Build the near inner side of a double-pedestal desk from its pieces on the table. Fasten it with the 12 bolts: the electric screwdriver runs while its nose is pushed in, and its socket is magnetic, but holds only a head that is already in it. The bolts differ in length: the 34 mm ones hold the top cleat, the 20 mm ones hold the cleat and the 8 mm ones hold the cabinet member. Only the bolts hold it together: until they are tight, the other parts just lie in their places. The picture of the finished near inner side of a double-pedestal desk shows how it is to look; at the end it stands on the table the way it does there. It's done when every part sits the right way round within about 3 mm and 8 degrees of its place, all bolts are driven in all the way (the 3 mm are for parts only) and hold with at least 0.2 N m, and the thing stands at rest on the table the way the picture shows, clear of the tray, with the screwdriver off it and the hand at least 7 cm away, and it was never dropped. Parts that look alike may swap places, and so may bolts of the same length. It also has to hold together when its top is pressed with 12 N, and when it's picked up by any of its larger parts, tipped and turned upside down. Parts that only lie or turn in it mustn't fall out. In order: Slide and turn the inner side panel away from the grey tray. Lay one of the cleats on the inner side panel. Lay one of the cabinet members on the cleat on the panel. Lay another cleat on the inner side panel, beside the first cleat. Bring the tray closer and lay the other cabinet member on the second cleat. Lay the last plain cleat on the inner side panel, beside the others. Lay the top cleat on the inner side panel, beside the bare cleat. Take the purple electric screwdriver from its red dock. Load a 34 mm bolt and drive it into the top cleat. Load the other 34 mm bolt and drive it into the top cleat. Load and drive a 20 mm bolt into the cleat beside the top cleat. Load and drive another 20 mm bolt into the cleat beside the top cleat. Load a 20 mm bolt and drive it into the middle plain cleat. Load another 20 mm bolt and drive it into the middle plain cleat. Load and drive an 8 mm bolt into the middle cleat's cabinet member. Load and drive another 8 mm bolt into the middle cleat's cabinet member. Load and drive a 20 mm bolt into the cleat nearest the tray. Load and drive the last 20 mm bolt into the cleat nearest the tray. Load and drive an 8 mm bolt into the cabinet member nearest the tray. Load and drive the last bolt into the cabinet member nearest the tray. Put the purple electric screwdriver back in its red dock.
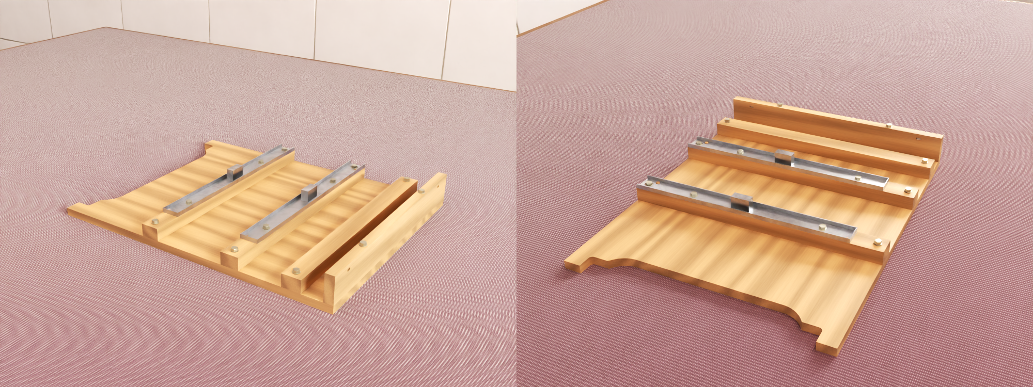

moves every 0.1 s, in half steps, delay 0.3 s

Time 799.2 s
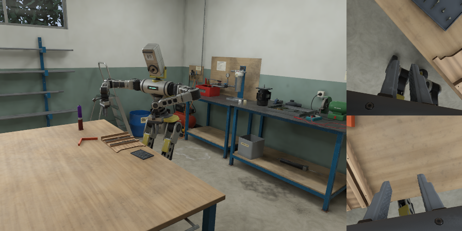C515 R356640769500600500442500581042e347580841 L471650687501600500405501532017e540575692

hold
hold
hold
hold
hold
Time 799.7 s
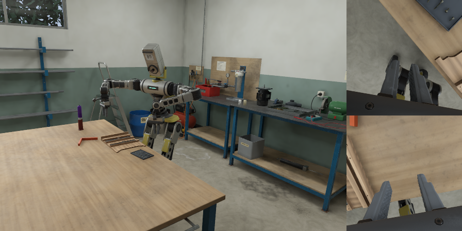C515 R356640769500600500441500581042e347580840 L471650687501600500405500532017e540575692

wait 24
R498498502500502500505
R488496506500506500500
R475492509500510500500
R460488514500518500500
R445482518500526500507
R431474525500534500500
R419470531500540500507
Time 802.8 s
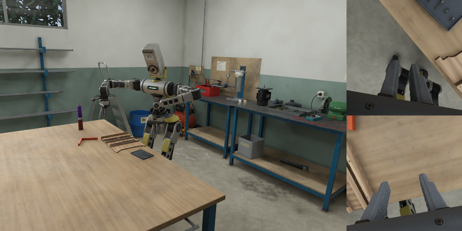C515 R352639770501600500446500584047e348579843 L471650687501600500405500532017e540575692

R411470533500542500500
R408472535502542500506
R408472535502542500500
R408470537500544502503
R410470537500544502500
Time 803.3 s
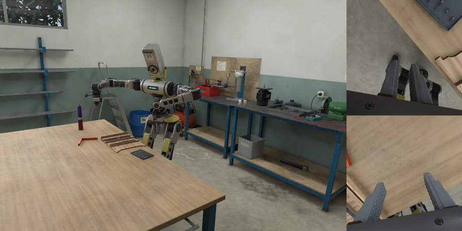C515 R332632778501600500477500597067e349578848 L471650687500600500405500532017e540575692

R412472538502544502500
R417474533502542500500
R422476528500538500500
R432480522500532502500
R445484516502524502505e492488472
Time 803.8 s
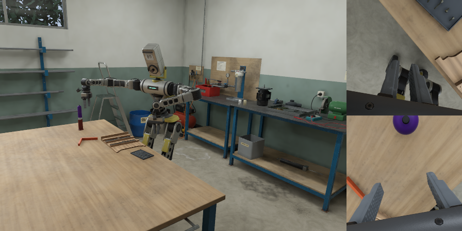C515 R310625787501600500514500599070e349577847 L471650687500600500405500532017e540575692

R462488512502516502500
R478492507500510502497
R489496504
hold
hold
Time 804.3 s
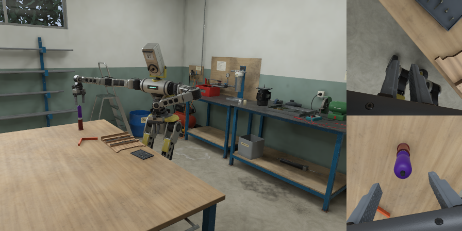C515 R293619793501600500540500591075e347575839 L471650687500600500405500532017e540574692

hold
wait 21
R500504500
R498512500
R498524502502500500503
R497538503
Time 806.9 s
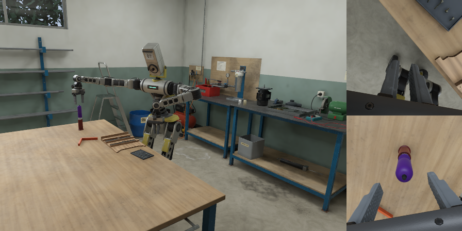C515 R292619793500600500541500591072e347575839 L471650687501600500405500532017e540574692

R497548503500500500492
R497552503
R498552502500500500492
R498548500
R498540500500500500497
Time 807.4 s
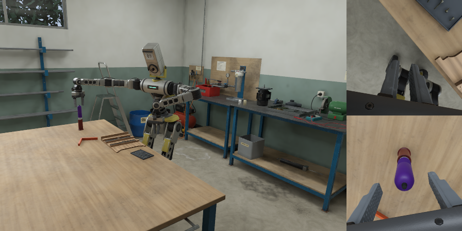C515 R292628793500600501541499591067e347578840 L471650687500600500405500532017e540574692

R500530500
R500520500
R502512500
R500506498
hold
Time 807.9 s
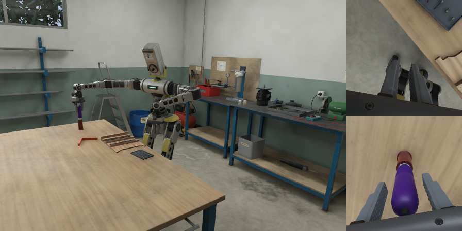C515 R291639793500600501541499591056e347580839 L471650687501600500405500532017e540574692

R500502500
hold
hold
hold
hold
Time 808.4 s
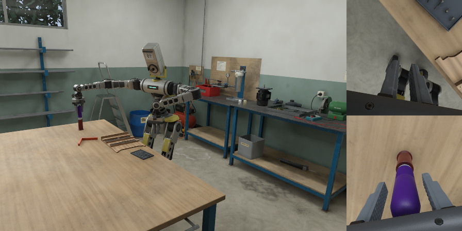C515 R292640793500600501541499591056e347581839 L471650687501600500405500532017e540574692

hold
R500498500500500500460
R500500500500500500460
R500500500500500500460
R500500500500500500490
R500500500500500500490
R500500500500500500490
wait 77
R500496500
R500488500
R500472500
R500454500
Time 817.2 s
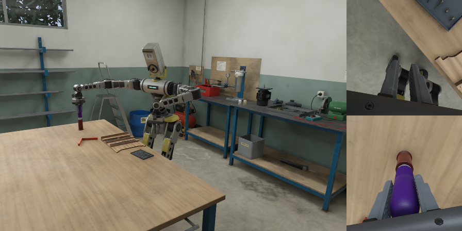C515 R292640793500600501541499591034e347580839 L471650687501600500405500532017e540574692

R500442500
R498432500
R500426500
R502422500
R508426500
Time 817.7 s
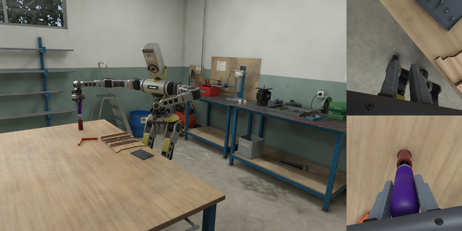C515 R291628793500600501541499591034e347578839 L471650687501600500405500532017e540574692

R516434493500498500500
R530450484500494500500
R546468476500490500500
R563486467500488500500
R579500460500486498500
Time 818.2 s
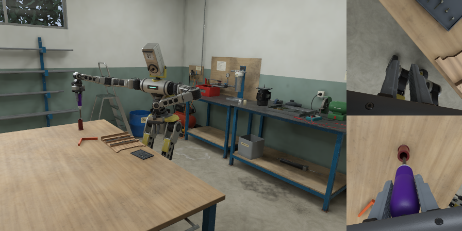C515 R295611792500600501539499592034e347574839 L471650687501600500405500532017e540574692

R588510454500484498500
R593512453500484498500
R594514454500482498500e501498506
R594514454498482500500
R594518456498482500500
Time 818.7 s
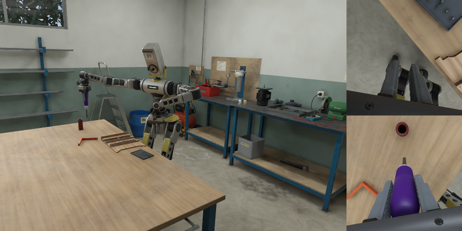C515 R315611781500600501527499596034e348575843 L471650687501600500405500532017e540574692

R594520456500482498500
R593516451500482498500
R595514452500482498500
R596516454500484498500e493498457
R594516454500484500500 Le504508501
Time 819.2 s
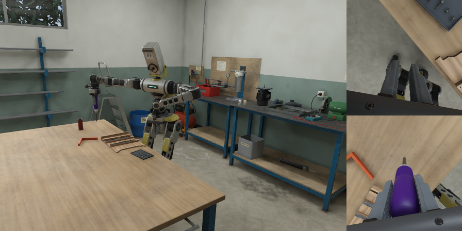C515 R340616769500600501511499599034e347576839 L471650687501600500405501532017e540573692

R581512459498486500500e494498452
R564510469500488500500 Le504510501
R546502478498490500500e499490469
R532504487
R516498491500498498500
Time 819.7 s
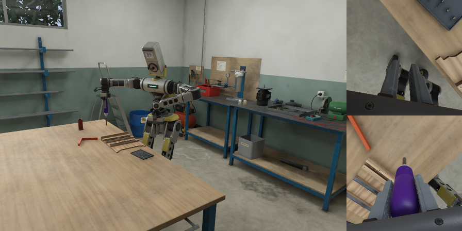C515 R362619758499600501497499600034e345576827 L471650687500600500405500532017e540573692

hold
hold
hold
hold
hold
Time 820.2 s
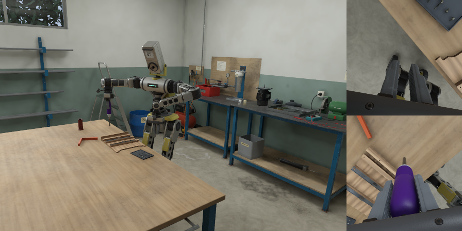C515 R367620756500600501494499600034e345576824 L471650687501600500405500532017e540573692

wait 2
B500500501
R501498496500498500500 L504500499 B499500506
R505498489500496500500 L512500501500498500500 B497500514
R511498480500494502500 L522500501500494500500 B495500523
R516496475500494502500 L529500500500492500500 B494500532
R516496473500492500500 L533500501500492500500 B493500540
R516498473500492500500 L532500503500492500500 B492499547
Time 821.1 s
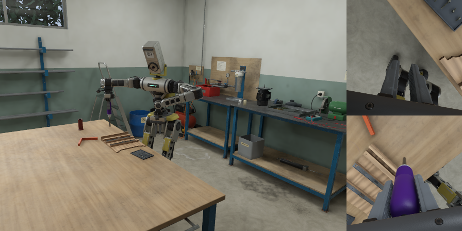C515 R370620751500600501488499599034e345576817 L479650688501600500404501526017e547573697

R515498477498494500500 L530500505500494500500 B490499554
R517498479498494500500 L525500506500494500500 B489499560
R518496482500494500500 L525500508500494500500 B488500566
R518498484500494500500 L525500508500494500500 B487500571
R518498486500494500500 L523500507500494500500 B486499575
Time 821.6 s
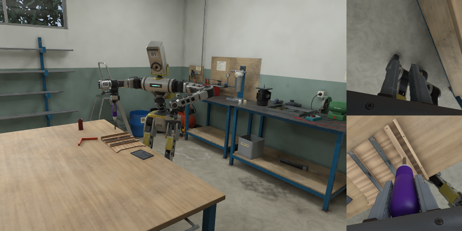C515 R388620731500600500464500593034e349577790 L509650697500600500400500502017e573573721

R515498489500496500500 L517500508500496500500 B485499579
R510498490500496500500 L512500509500496500500 B485499582
R510498494 L511500507 B484499583
R509496496498498500500 L507500506500498500500 B484498584
L503498505 B484498584
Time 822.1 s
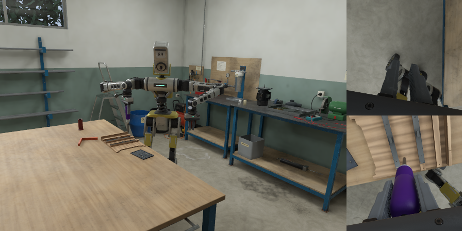C515 R416620716499600501438499579034e360577764 L542650718500600500404500472017e594574755

B485499583
L500500498 B486499581
R498498502 L499500496 B486499578
R491498502500502500500 L495500493500502500500 B486499575
R487498503 L492500492 B487499570
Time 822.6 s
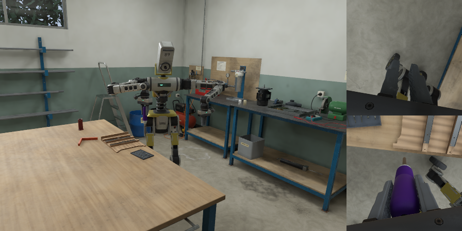C515 R454620710499600500415499552034e387577734 L571650756500600500420500441017e607574814

R485498501500504500500 L492500488500504500500 B488499565
R484498500500504500500 L491500484 B489500559
R480498500500504500500 L492500482500504500500 B490500553
R477498501500506500500 L490500479500506500500 B492500546
R474498498500506500500 L489500477500508500500 B493499538
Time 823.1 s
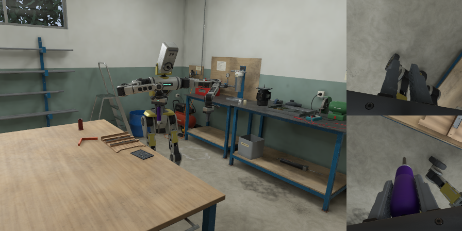C515 R478620714499600500405499532034e407577722 L581650785500600500435500424017e603574851

R472498496500506500500 L489500475500508500500 B494500530
R470498497502508500500 L490498473500506500500 B496500522
R469498499502508500500 L490498471500506500500 B498500514
R470498497500508500500 L491500469500508498500
R470500495500508500500 L490500471500508498500
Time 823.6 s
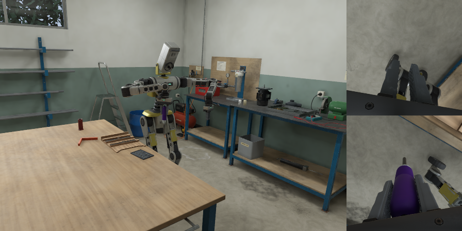C515 R484620717499600500403499524034e413577719 L582650796500600500441500419017e599574863

R476498497500506500500 L490500479500506500500e502494472
R486498499 L494500488
R494498501 L499500494
hold
hold
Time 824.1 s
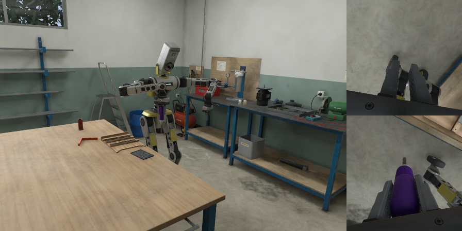C515 R479620717499600500404499529034e408576720 L580650791500600500437500422017e599573857

hold
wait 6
B506500500
B518500499
R500500498 B534500499
L501502494 B547500499
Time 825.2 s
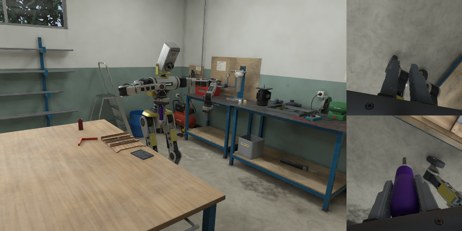C515 R478620717499600500404499529034e408576720 L580650791500600500438500422017e599573857

B555500499
B557500498
B553500498
B543500499
R498496502 B530500500
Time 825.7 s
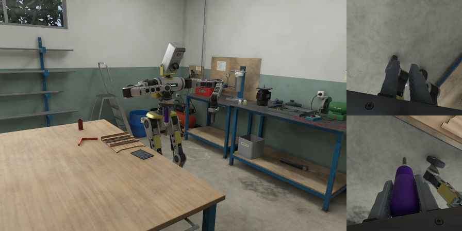C515 R492620697499600500404499529034e422577701 L594650770500600500437500422017e614573836

L499498504 B514500500
R499496504
R499496504 L499498504
hold
hold
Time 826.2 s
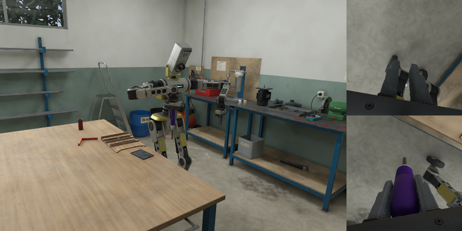C515 R500620686499600500404499529034e429577689 L603650759500600501437500422017e622573825

hold
hold
hold
hold
hold
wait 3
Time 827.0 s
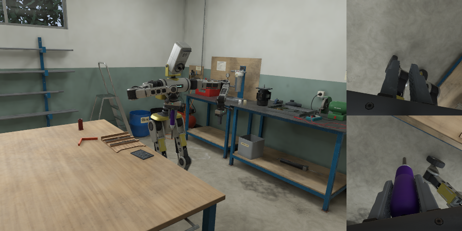C515 R500620686499600500404499529034e429577690 L602650759500600500437500422017e622573825

hold
B500500499
R498498500 L498500498 B500500495
R490498500500502500500 L496500491500502500500 B501500489
R482498500500504500500 L493500484500504500500 B502500481
R478498499500506500500 L490500479500506500500 B503500474
R475498501500506500500 L489500477500506500500 B504500468
R475498501500506500500 L491500477500506500500 B505500462
R477498503500506500500 L488498479500506500500 B506500456
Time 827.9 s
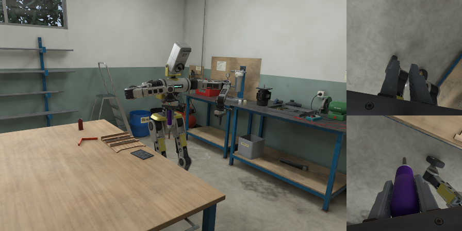C515 R493620685499600500406499535034e424576692 L600650752500600500432500426017e622573819

R477498503500506500500 L488498481500506500500 B506500450
R476498505500506500500 L488500481500506500500 B507499444
R476498505500506500500 L486500482500506500500 B507499438
R480498506502506500500 L485500484500506500500 B508499434
R482498506 L487500487 B508500430
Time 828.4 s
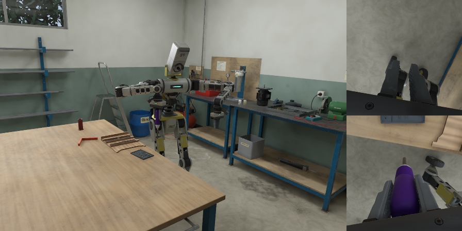C515 R467620686499600500418499557034e400576710 L587650725500600501417500445017e623574783

R486498507500504500500 L490500490498504500500 B509500426
R488498508 L490500492498504500500 B509500423
R488498508500504500500 L489500493500504500500 B510499420
R488498506 L489500493 B510499418
R490498506500502500500 L491500494500502500500 B510499416
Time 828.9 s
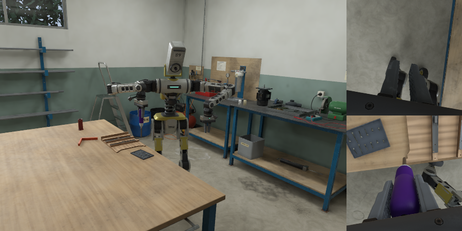C515 R436620696500600501439499579034e379575739 L561650697500600500404500473017e613574743

R495498505500502500500 L493500496 B510499415
R497498505 L494498499500502500500 B510499414
R497498503500502500500 B510499414
B510499414
R502496500 L502500500 B510500416
